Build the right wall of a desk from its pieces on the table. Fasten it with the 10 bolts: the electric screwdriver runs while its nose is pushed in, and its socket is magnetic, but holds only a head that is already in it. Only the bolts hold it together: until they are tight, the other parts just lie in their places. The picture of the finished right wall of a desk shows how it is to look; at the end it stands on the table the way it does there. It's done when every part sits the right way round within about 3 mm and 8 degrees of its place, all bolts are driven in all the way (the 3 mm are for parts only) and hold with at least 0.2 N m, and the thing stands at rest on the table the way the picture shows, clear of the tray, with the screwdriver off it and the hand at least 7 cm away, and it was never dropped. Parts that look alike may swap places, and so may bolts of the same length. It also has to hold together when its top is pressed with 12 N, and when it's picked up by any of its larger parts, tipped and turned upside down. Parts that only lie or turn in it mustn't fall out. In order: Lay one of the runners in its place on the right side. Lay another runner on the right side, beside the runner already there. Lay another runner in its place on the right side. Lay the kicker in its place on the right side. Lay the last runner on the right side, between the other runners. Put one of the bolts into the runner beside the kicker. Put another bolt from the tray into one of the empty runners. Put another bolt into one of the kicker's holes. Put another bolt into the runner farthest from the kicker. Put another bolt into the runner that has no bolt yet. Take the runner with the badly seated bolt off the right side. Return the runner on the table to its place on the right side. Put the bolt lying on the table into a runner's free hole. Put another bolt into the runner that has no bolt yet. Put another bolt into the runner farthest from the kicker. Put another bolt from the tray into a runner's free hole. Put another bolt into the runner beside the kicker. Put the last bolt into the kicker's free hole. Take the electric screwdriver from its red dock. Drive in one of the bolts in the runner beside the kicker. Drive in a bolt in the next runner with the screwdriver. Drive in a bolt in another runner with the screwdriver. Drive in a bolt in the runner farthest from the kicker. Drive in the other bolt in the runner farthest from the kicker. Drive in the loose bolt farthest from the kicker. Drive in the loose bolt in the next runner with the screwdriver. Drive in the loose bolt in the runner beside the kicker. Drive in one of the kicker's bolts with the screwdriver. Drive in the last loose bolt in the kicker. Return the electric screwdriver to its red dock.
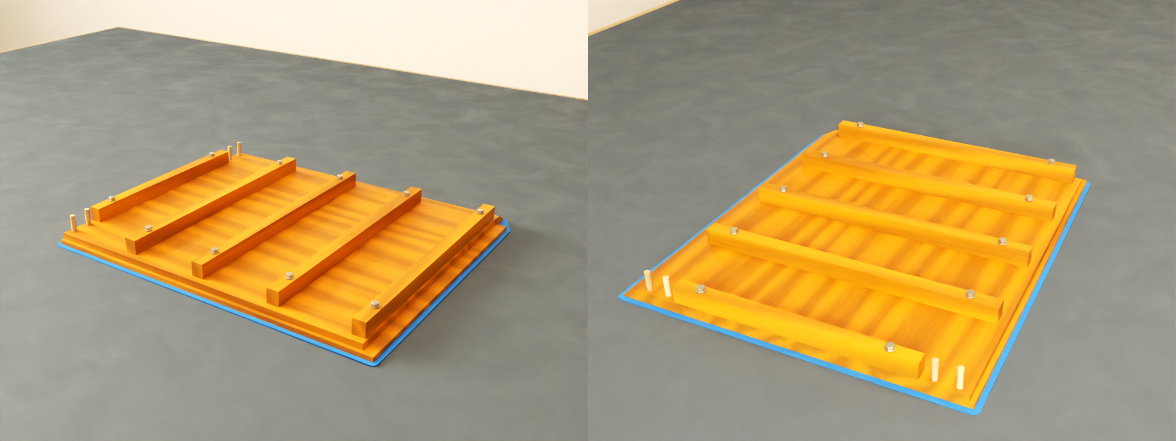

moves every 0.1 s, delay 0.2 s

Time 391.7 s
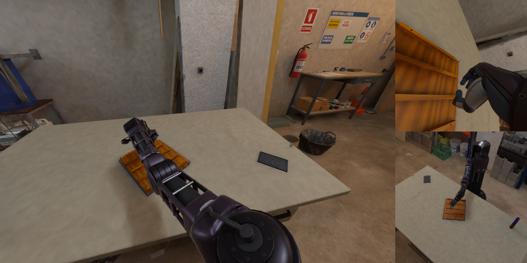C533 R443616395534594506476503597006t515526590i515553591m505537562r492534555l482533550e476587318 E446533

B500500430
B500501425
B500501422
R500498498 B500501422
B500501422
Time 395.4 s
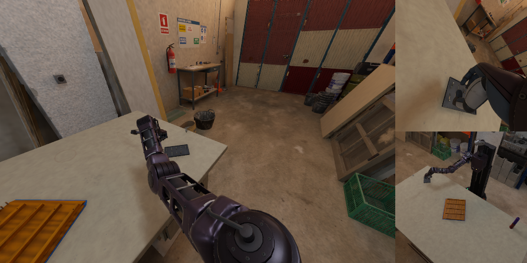C533 R452618399504600497516503599006t515526590i515553591m505537562r492534555l482533550e477589318 E446533

R513503506504515509500
R513504506504515509500
R514506506505516509500
R515509506505516508500
R515511505505515507500
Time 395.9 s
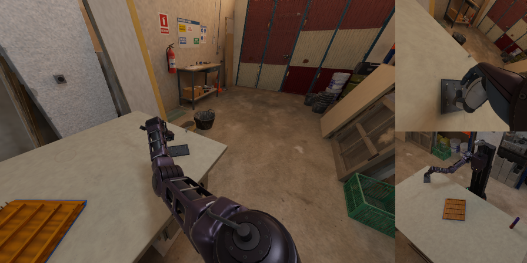C533 R458621404485599505544502590006t515526590i515553591m505537562r492534555l482533550e479593318 E446533

R515511505506515506500
R513513504506513505500
R510516503504510504500
R507518501503507503500
R504518501502504501500
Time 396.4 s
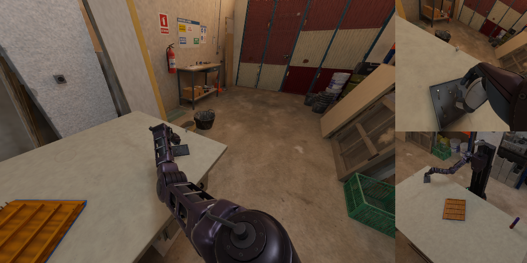C533 R465629407477595519566500575006t515526590i515553591m505537562r492534555l482533550e482598317 E446533

R502514500
R501509499
R501505499
hold
R500499499
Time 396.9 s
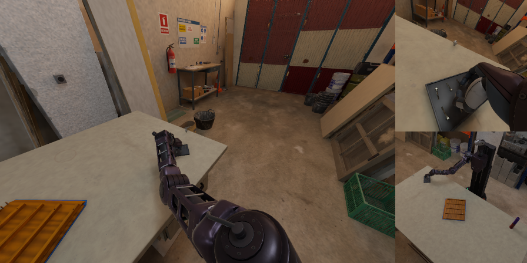C533 R466635408477595521568500574006t515526590i515553591m505537562r492534555l482533550e484600316 E446533

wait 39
R500499499
R499500500
R497501501
R496501502500499500500
R496500502
R496501501500499501500
